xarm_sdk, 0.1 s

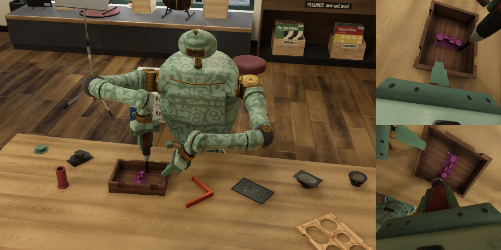R 515 -164 152, 1 0 -100, 67 -74 0, 31. L 582 -70 70, 5 -64 -77, -100 -8 0, 0. Base. Camera 1918 236 1089, -86 -14 -50, -16 99 1
right.set_servo_cartesian([514.5, -163.5, 151.6, 179.8, -0.4, 41.9])
right.set_gripper_position(243)
left.set_servo_cartesian([582.2, -69.7, 69.8, 179.8, -39.8, -85.2])
left.set_gripper_position(0)
base.move(0.0, 0.0, 0.0)

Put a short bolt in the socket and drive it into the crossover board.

right.set_servo_cartesian([515.0, -163.9, 148.6, 179.5, -0.4, 42.0])
right.set_gripper_position(166)
left.set_servo_cartesian([582.4, -69.8, 65.9, 179.8, -39.8, -85.2])
left.set_gripper_position(12)
base.move(0.0, 0.2, 0.0)
